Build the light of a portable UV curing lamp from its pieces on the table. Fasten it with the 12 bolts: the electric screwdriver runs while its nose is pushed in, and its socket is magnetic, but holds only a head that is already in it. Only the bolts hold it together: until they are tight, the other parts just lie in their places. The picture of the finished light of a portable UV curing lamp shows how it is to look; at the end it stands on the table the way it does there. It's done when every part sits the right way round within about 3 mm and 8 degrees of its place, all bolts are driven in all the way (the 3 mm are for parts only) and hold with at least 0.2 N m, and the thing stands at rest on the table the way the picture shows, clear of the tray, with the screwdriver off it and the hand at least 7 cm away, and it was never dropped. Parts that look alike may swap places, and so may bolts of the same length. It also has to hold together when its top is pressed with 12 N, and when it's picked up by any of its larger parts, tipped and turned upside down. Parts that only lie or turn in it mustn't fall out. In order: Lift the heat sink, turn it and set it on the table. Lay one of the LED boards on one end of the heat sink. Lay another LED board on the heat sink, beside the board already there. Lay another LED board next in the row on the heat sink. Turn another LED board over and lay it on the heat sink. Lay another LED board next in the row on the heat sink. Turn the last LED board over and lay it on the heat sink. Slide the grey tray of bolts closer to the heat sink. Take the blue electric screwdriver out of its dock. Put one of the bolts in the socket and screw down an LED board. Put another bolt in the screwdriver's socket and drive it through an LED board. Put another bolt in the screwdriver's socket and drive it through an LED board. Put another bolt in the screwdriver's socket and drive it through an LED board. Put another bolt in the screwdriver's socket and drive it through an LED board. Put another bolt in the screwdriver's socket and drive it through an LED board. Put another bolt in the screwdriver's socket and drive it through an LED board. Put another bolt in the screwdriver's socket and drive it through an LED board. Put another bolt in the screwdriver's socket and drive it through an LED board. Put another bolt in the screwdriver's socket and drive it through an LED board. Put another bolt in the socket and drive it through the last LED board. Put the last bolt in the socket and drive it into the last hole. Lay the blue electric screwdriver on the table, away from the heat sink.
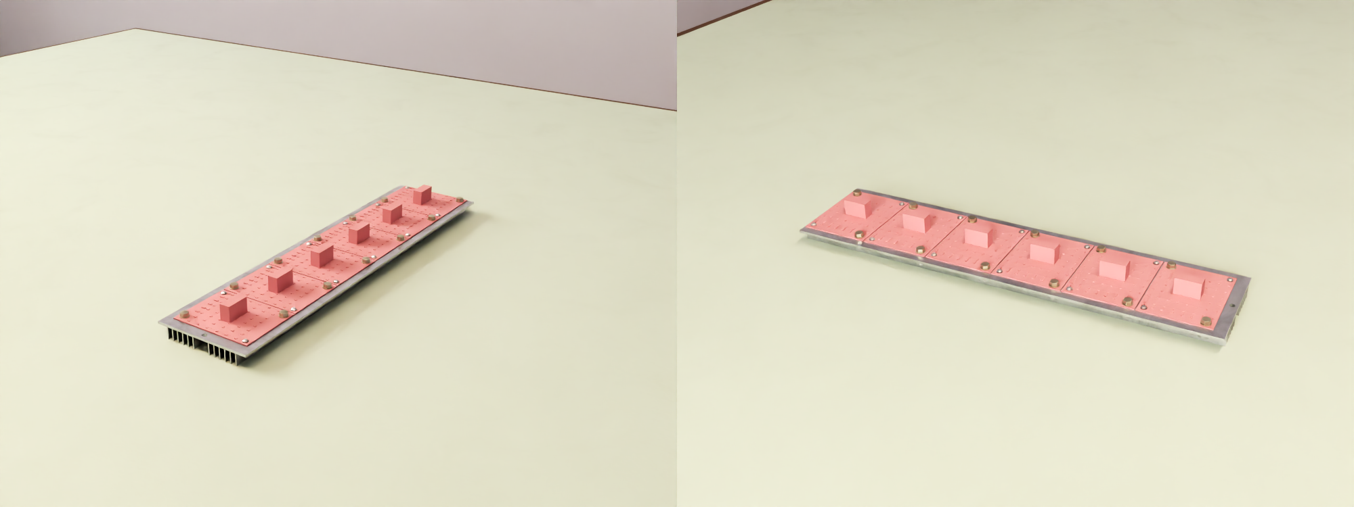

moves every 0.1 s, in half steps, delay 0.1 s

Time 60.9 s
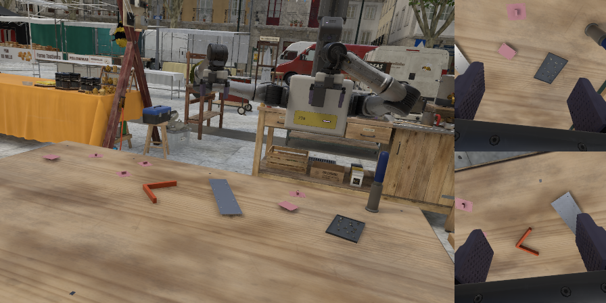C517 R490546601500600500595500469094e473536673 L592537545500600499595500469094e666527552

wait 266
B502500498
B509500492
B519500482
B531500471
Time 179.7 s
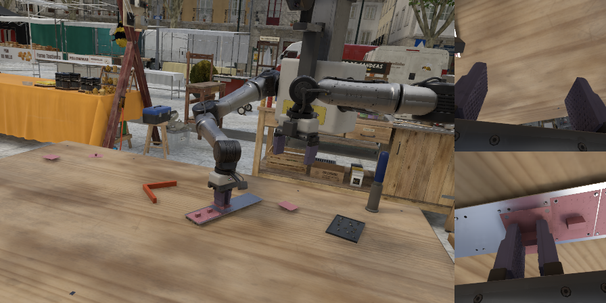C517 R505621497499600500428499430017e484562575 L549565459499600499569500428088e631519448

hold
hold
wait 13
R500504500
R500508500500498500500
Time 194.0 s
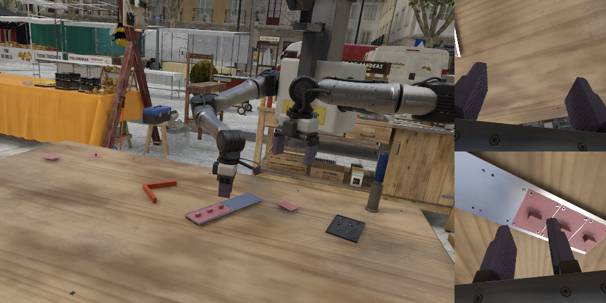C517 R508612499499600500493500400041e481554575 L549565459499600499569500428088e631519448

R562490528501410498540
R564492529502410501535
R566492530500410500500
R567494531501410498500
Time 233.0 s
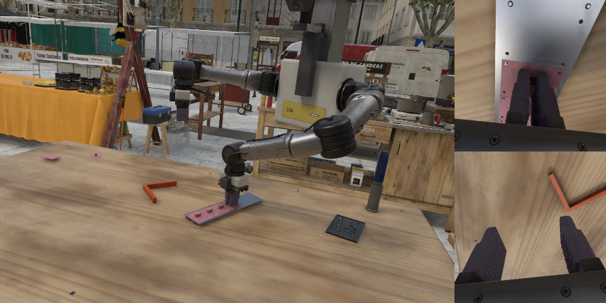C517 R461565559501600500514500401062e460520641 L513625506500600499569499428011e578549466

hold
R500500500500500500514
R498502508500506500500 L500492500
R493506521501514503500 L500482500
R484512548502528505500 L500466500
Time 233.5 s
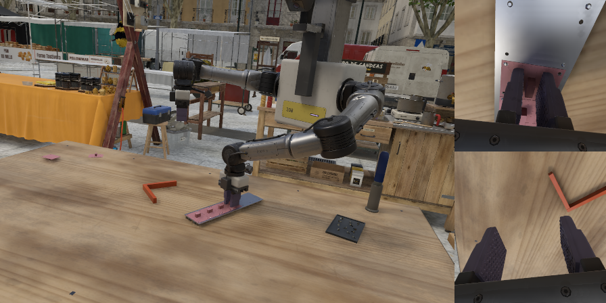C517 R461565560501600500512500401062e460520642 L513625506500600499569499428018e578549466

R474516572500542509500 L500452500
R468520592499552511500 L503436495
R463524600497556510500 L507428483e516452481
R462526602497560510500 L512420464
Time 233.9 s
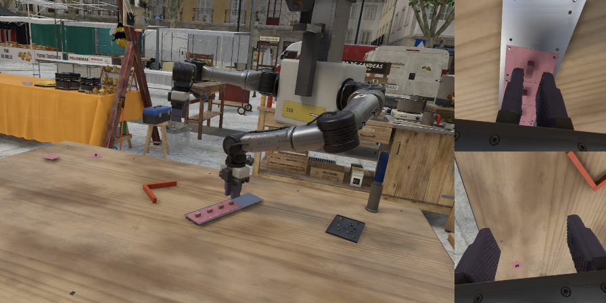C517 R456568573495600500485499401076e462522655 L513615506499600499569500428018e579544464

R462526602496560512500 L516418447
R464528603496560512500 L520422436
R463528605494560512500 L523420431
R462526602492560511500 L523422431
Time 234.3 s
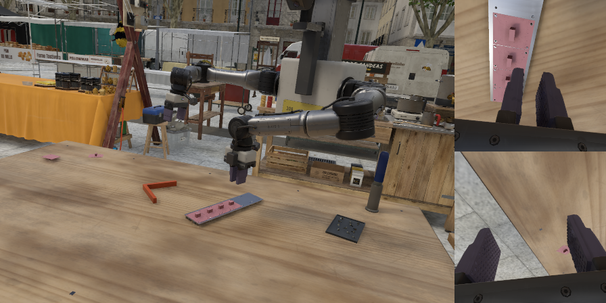C517 R448573595488599501445494417076e470525674 L517599496499600499569500428018e587534458

R464526599492558511500 L522422432e550452478
R464524599491558513500e555510567 L521426434
R464524603489558512500 L524426433500500500500
R462524604487558511500 L521424434
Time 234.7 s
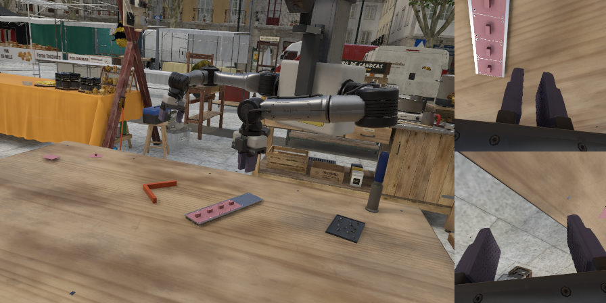C517 R440579616480598501416484448076e481529690 L522583482499600499569500428018e598524453

R462530604487558511500 L521432439
R462524602486558513500e555508547 L516438452
R465524601485556515500 L511456465
R466526604484556514500 L505478482
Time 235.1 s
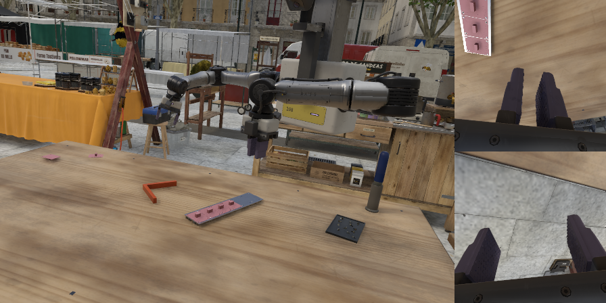C517 R432584637472596502404473489076e493529702 L526568470499600499569500428018e606517451

R464524608482556513500e548504534 L502490492
R463524605480556512500
R463524600480556512500
R463522600479556514500e529506518
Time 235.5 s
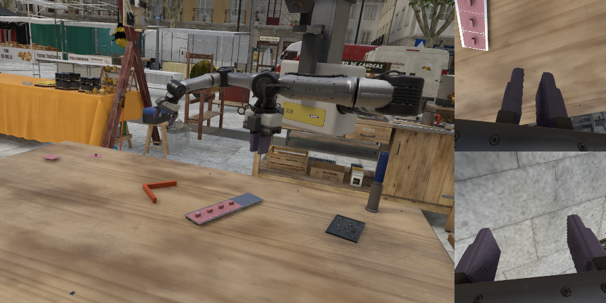C517 R424589659465593502411466531076e503530709 L527565467499600499569500428018e607517451

R462522602479554514500 Le498494499
R463522605476554515500e523512512
R463522605476554515500 Le498494499
R463528605475554514500e511526506 L500506500
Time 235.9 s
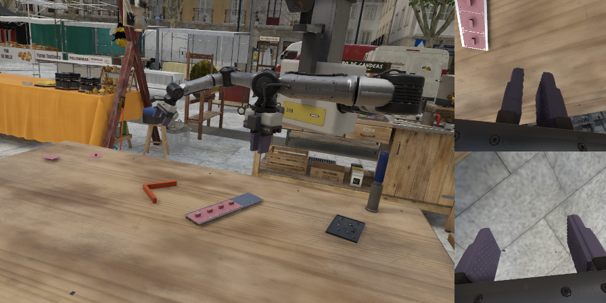C517 R416594681457590503435466568076e507530712 L526564467499600499569500428018e607516451

R462522604474552516500 Le498490499
R461528601472552515500e496524495
R461520601472552515500
R461526597470550514500
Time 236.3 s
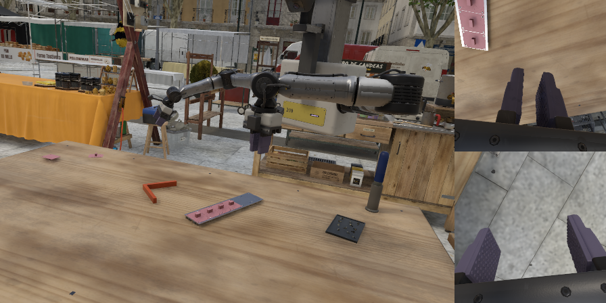C517 R408599703450586504469477592076e508532712 L526564467499600499569500428018e607516451

R466524595473546513500
R471518577477538510500e470516480
R479512552484528510500
R486508527490514506500
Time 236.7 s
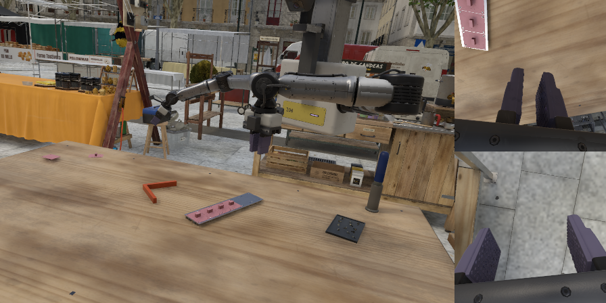C517 R401604722444583505503496600076e502536708 L526565467499600499569500428018e607516451

hold
R497500501500500500500
hold
hold
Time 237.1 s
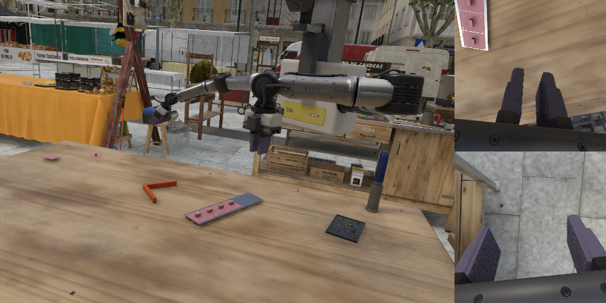C517 R400605726442582505509500600076e500537707 L526565467499600499569500428018e607516451

hold
hold
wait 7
B503501506
B510506519
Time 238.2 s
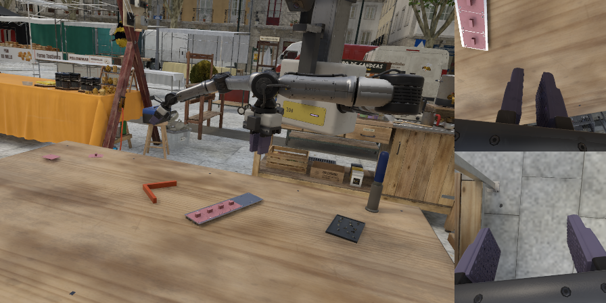C517 R400605726442582505509500600076e500537707 L527565467499600499569500428018e607516451

B519511537
B527515553
B534518564
B538518569
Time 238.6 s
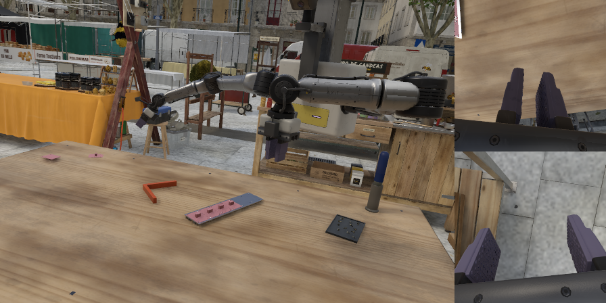C517 R382605693442582498497500600076e488537690 L538565451499600499577500437018e618516445

B538515569
B535512564
B529509553
B521506538
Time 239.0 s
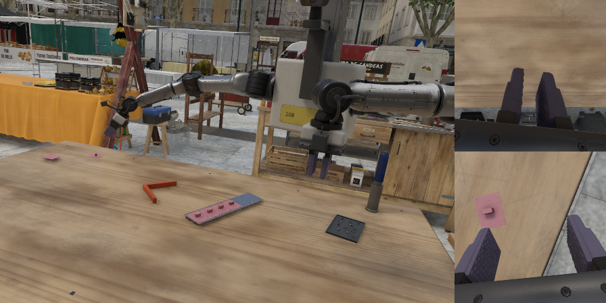C517 R360605633444582487478500598076e464537650 L559565426499600498588500453018e639516436

B511502520
hold
hold
hold
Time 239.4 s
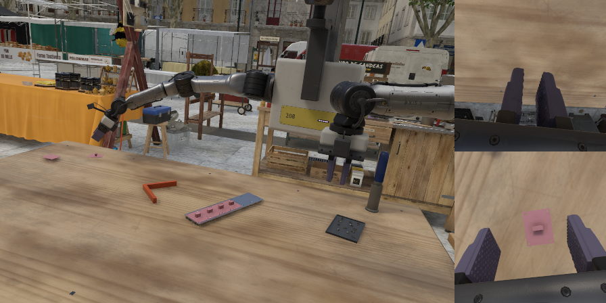C517 R355605617444582485473500596076e456537635 L565565421499600499590500457018e647516434

hold
hold
hold
hold
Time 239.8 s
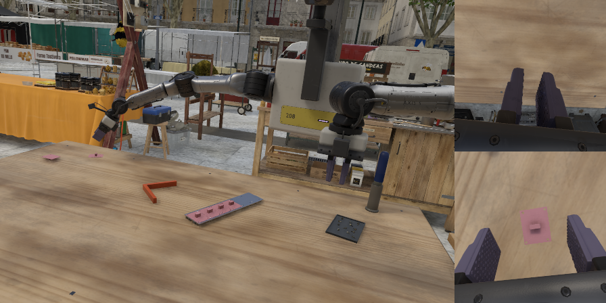C517 R356605618444582485473500596076e456537636 L566565421499600499590500457018e647516434

hold
hold
hold
hold
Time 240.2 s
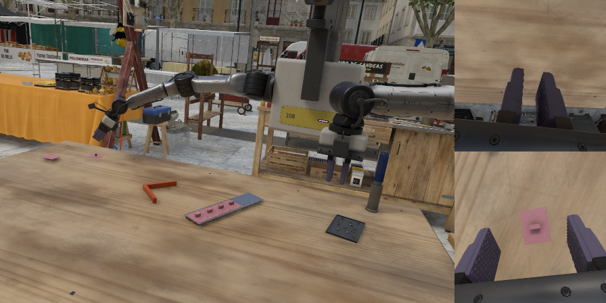C517 R356605618444582485473500596076e456537636 L566565421499600499590500457018e647516434

hold
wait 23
R500504500500500500462
R496514498
R493524496
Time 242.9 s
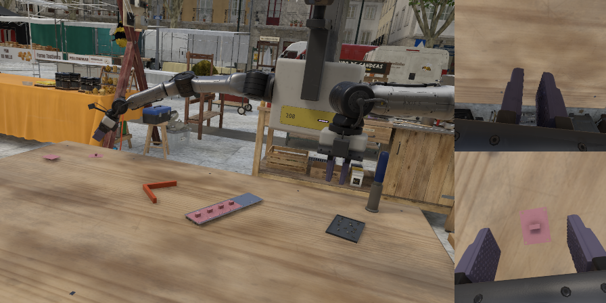C517 R356606618444582485473500596076e456537635 L566565421499600499590500457018e647516434

R491528495e480496469
R492528498
R491526500e471484456
R491528500
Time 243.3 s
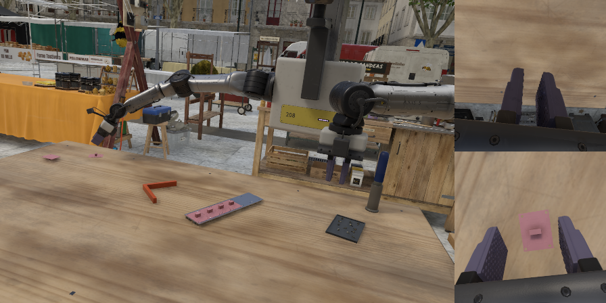C517 R354612617444582484473500596055e453536630 L566565421500600499590500457018e647516434

R492530498
R492532498
R492536498
R493534496
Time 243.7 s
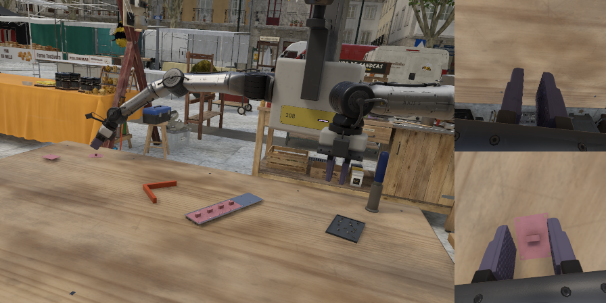C517 R352618617444582485473500596038e447535619 L566565421500600499590500457018e647516434

R495532497
R496526498
R498520499
R498512499
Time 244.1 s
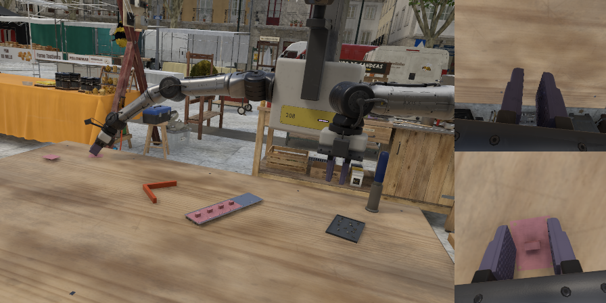C517 R351624617444582485473500596038e445542611 L566565421500600499590500457018e647516434

hold
hold
R500498500500500500462
hold
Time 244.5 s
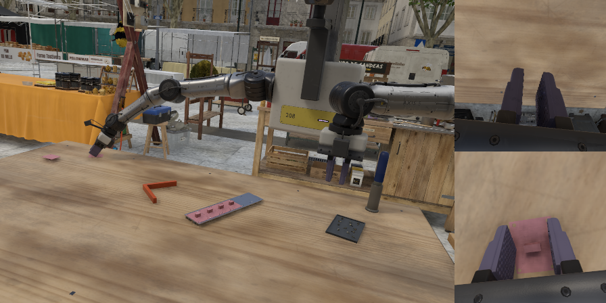C517 R351625616444582485473500596038e444544609 L566565421499600499590500457018e647516434

hold
hold
hold
hold
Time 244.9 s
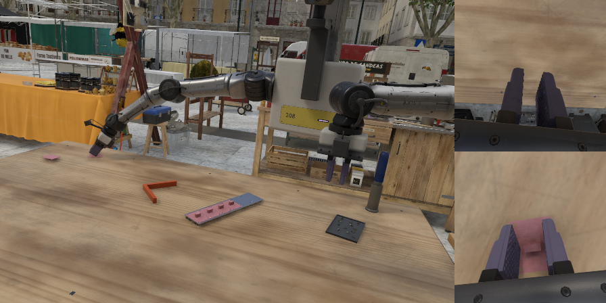C517 R351625616444582485473500596024e444544610 L566565421499600499590500457018e647516434

hold
hold
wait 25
Re503500508
R499490502506494501500
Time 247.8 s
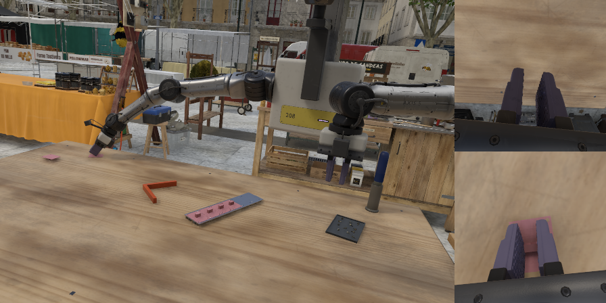C517 R351625616444582485473500596017e444543610 L566565421499600499590500457018e647516434

R499476502512488502500
R501464498517480502500
R504460497519476503500
R506460497521474504500
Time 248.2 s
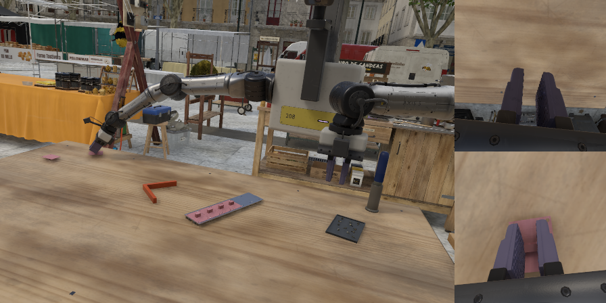C517 R351621616445582487466492594017e445539614 L566565421499600499590500457018e647517434

R512466495521474502500
R522478489521472502500e522482550
R530484482523472503500
R532488478523472503500e521478538
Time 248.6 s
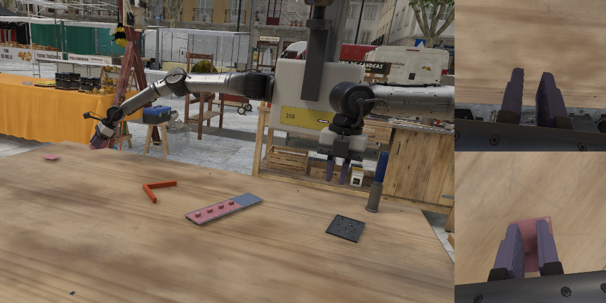C517 R353614615445583488449478583017e449534624 L566565421499600499590500457018e647516434

R532488478523472503500 Le500506500
R538490475526468502500e517478532
R555494463535460502500
R573494450539450502500
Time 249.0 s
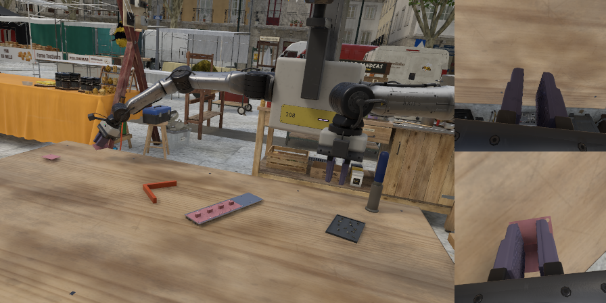C517 R361612610445583491434464566017e454531632 L566565421500600499590500457018e647516434

R582498439546442503500
R589496438549438501500
R591498434553434498500
R590496436551434497500
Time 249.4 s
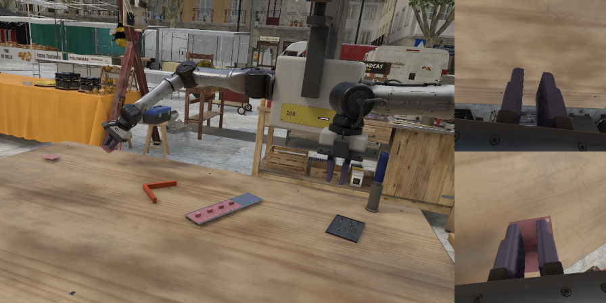C517 R377610598446584496418448522017e458526638 L566565421500600499590500457018e647515434

R592498435552434496500
R595498435552434496500
R593498434551434493500
R592498431552434491500
